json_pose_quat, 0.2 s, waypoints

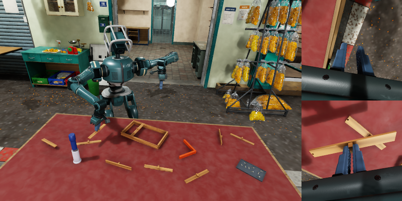R 534 -313 867, -20 -17 -97, 66 -75 0, 7. L 400 250 1037, 0 1 -100, -92 40 0, 21. Base. Camera 1588 -427 1625, -79 39 -47, 43 90 3
{"right": {"position": [0.534, -0.313, 0.867], "rotation": [0.044, 0.928, 0.349, -0.122], "gripper": 0.007}, "left": {"position": [0.400, 0.250, 1.037], "rotation": [0.004, -0.546, 0.838, 0.001], "gripper": 0.021}, "base": [0.000, 0.000, 0.000]}

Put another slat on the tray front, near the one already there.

{"right": {"position": [0.533, -0.300, 0.866], "rotation": [0.032, 0.900, 0.419, -0.112], "gripper": 0.000}}
